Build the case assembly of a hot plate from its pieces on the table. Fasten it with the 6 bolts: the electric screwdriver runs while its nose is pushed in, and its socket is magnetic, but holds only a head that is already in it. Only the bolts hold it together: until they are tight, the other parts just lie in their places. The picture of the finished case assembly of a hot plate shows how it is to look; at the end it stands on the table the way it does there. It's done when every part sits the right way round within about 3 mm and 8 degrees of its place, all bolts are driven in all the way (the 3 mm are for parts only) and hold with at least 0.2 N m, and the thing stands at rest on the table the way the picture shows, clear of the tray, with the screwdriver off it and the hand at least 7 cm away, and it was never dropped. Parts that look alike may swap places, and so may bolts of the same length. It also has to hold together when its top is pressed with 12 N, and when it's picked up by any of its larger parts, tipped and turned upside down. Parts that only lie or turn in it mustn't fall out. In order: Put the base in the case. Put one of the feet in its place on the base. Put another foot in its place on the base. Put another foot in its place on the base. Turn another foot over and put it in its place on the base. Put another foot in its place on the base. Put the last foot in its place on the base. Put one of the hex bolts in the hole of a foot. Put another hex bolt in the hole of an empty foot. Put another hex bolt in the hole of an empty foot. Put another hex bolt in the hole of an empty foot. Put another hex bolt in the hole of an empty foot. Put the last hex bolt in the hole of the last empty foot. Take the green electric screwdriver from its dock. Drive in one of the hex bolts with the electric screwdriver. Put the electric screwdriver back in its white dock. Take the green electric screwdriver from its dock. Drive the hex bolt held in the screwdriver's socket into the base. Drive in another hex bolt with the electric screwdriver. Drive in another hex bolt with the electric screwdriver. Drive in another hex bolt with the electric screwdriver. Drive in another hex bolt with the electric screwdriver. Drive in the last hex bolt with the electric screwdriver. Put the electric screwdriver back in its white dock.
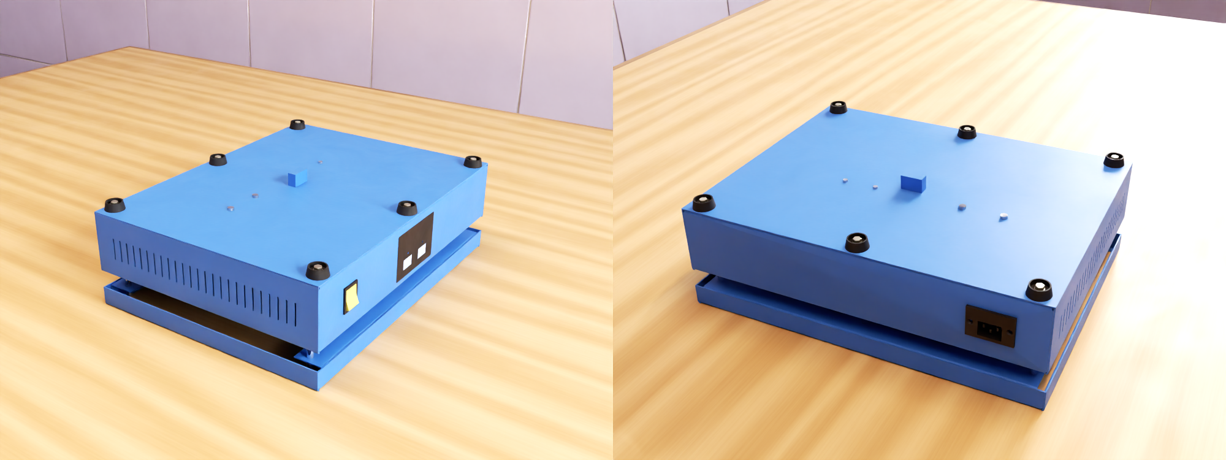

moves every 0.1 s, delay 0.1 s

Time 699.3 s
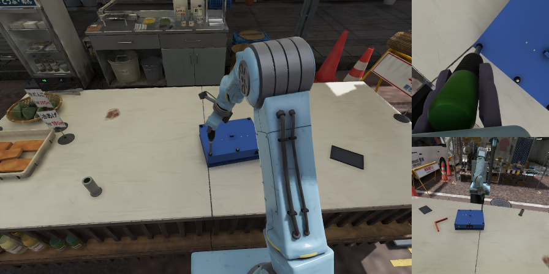C545 R511635397469594515544500590030e532539324

R500508500
R500510499e500508500
R501511499
R500500501e500498501
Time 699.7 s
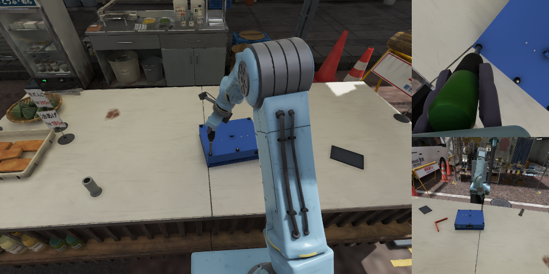C545 R511634397469594515544500590030e533538323

hold
R499502501
hold
hold
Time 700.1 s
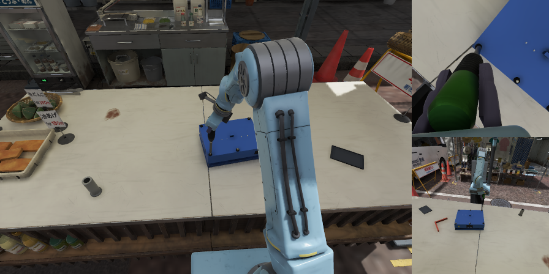C545 R511635397469594515544500590030e532539324

hold
hold
hold
hold
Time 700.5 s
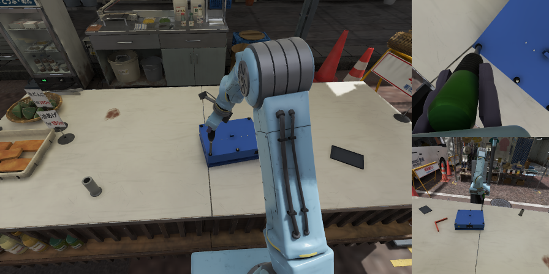C545 R511635397469594515544500590030e532539324

hold
hold
hold
R499500500500497500500
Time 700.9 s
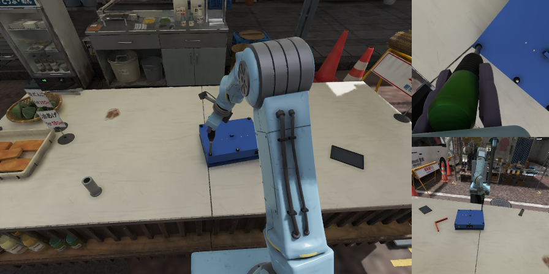C545 R511635397469594515544500590030e532539324

R498500500500490500500
R498500501500484500500
R498500501500481501500
R498500500500481500500
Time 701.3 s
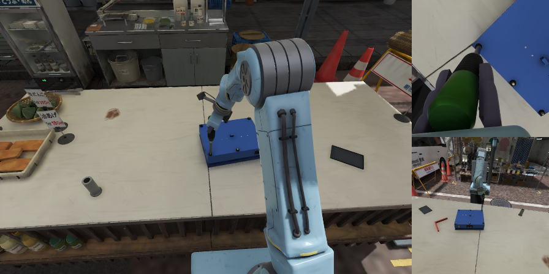C545 R510635397467594510528500596030e535540326

R497499500500482500500
R497500500500482500500
R497500500500482500500
R497500499500482500500
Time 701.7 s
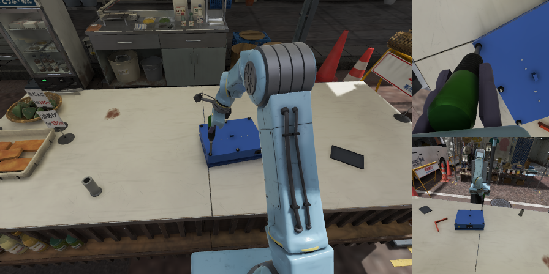C545 R509635397466594500500500600030e537543330

R497499500500482500500
R497500499500482500500
R498500499500481500500
R498499499499481500500
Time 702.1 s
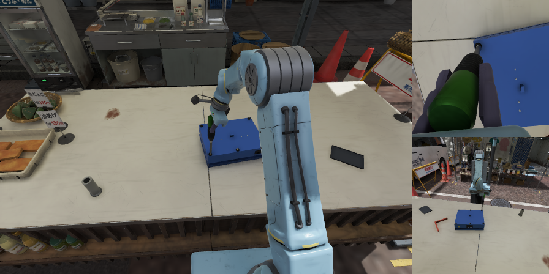C545 R508636397467594491473500596030e538546333

R498499499499482500500
R497500498500482500500
R498501498500482500500
R498500499500485501500
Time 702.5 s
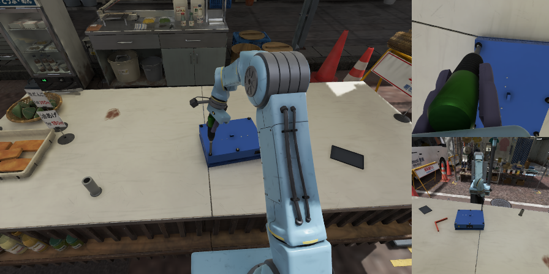C545 R507635396471594481447501585030e538549336

hold
hold
hold
hold
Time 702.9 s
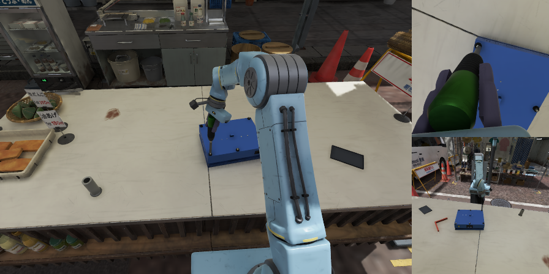C545 R507636396473594478439500579030e538550337

Re493500499
hold
hold
R501500500500500499500
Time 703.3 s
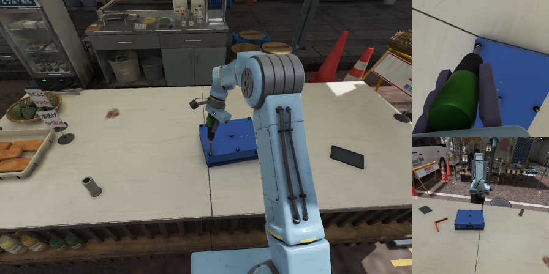C545 R507635396472594478439501580030e537550336

hold
hold
hold
hold
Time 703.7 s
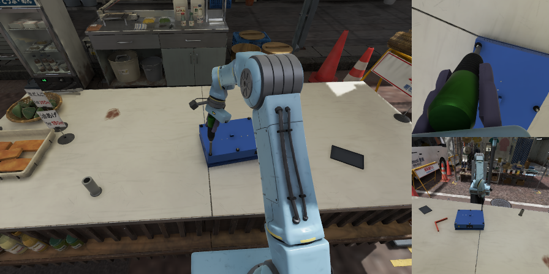C545 R507636396473594479439501579030e536550336

hold
hold
hold
hold
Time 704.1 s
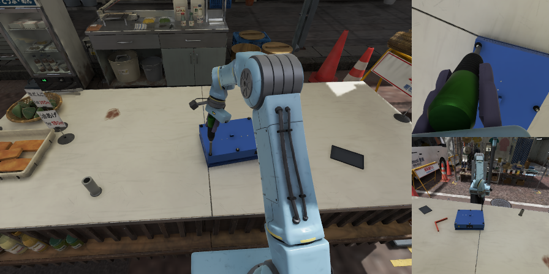C545 R507636396473594479439501580030e536550336

hold
hold
hold
hold
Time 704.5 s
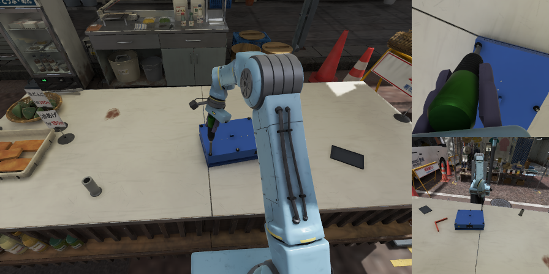C545 R507636396473594478439501580030e536550336

hold
hold
hold
hold
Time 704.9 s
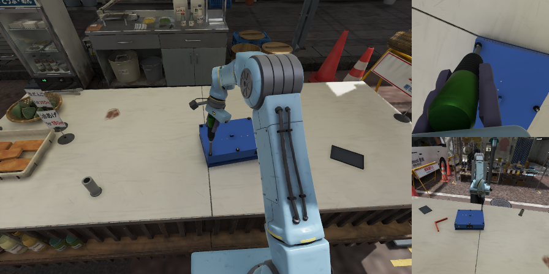C545 R507636396473594479439501580030e536550336

hold
hold
hold
hold
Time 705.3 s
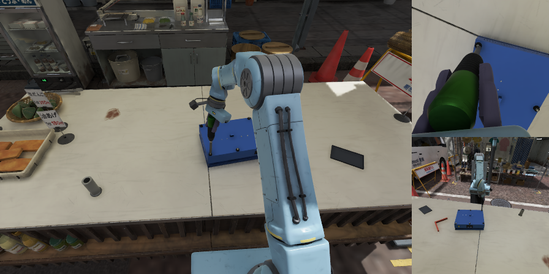C545 R507636396473594478439501580030e536550336

hold
hold
hold
hold
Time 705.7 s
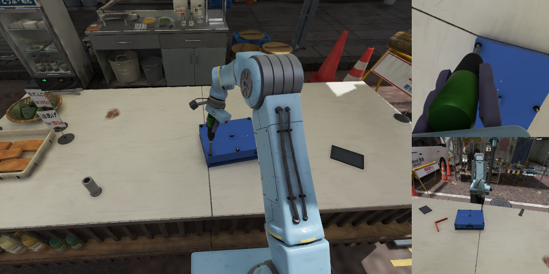C545 R507636396473594479439501580030e536550336

hold
hold
R500499500499500500500
hold
